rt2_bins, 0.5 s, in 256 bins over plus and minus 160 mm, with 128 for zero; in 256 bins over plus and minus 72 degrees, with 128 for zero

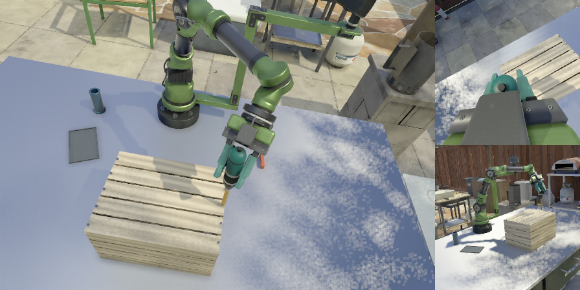R 495 211 349, 66 -24 -71, -34 -94 0, 39. Camera 820 168 840, -64 1 -77, -13 98 12

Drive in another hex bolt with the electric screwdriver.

0 128 128 120 128 128 128 176
